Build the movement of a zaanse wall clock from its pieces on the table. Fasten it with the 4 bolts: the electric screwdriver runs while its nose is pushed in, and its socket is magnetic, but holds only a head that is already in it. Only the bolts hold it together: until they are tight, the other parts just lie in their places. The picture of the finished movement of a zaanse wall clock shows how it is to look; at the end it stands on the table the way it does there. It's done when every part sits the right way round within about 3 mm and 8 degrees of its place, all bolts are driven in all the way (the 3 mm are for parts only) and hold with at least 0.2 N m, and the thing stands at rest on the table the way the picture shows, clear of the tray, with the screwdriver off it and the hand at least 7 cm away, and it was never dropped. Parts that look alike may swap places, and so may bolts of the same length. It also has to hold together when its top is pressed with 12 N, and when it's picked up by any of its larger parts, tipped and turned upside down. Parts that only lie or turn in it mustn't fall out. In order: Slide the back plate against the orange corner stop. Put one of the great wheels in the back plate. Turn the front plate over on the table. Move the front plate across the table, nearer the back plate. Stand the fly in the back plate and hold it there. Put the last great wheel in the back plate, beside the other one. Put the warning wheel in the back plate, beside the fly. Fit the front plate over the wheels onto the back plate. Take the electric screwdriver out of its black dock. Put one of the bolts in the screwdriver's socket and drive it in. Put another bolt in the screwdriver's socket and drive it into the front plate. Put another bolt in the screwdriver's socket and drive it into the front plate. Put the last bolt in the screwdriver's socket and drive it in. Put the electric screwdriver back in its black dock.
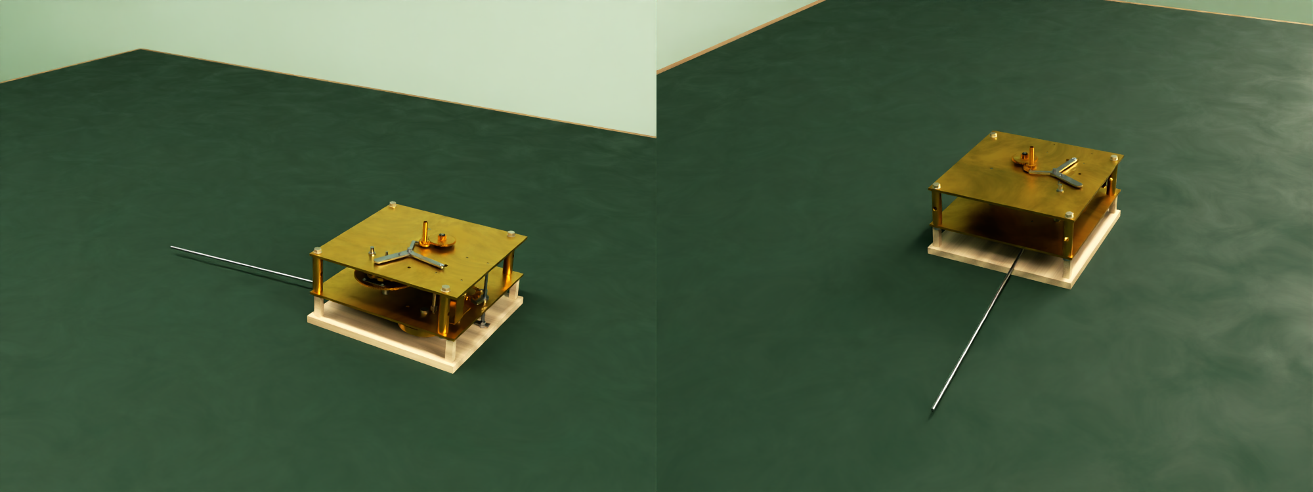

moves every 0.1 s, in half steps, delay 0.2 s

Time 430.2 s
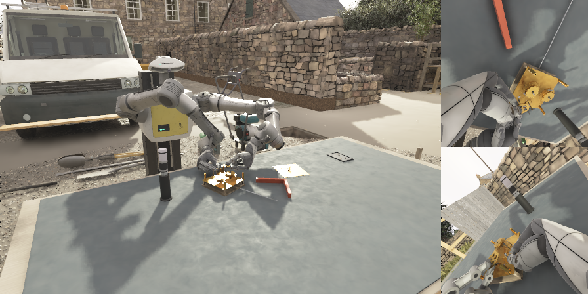C519 R494625529566526429426511434000t517542633i518554635m507549568r489547560e444544561 L510621531406514468485401501000t518456634i518443635m507451568r489453560e563576633

Rt505509497 Lt501490496
Rt505509497 Lt501490496
Rt505509497 Lt501490497
Rt505509497 Lt501490497
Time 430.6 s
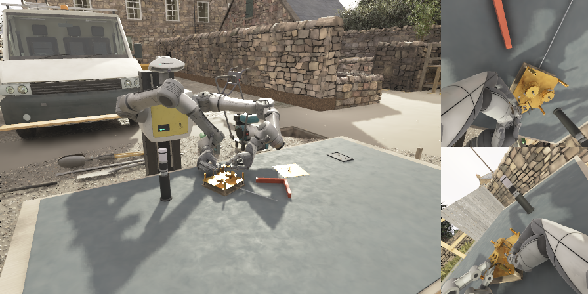C519 R494625529566526429426511434000t517542633i518554635m507549568r489547560e444544561 L510621531406514468485401501000t518456634i518443635m507451568r489453560e563576633

Rt505509497 Lt501490497
Rt505509497 Lt501490496
Rt505509497 Lt501490496
Rt505509497 Lt501490496
Rt505509497 Lt501490497
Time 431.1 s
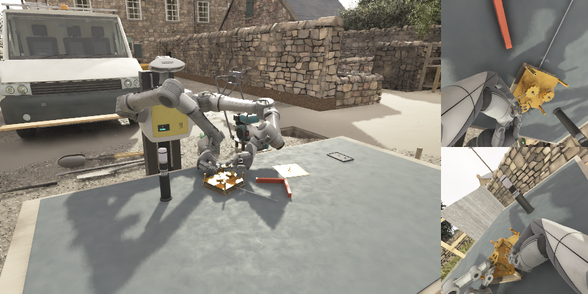C519 R494625529566526429426511434000t517542633i518554635m507549568r489547560e444544561 L510621531406514468485401501000t518456634i518443635m507451568r489453560e563576633

Rt505509497 Lt501490497
Rt505509497 Lt501490497
Rt505509497 Lt501490496
Rt505509497 Lt501490496
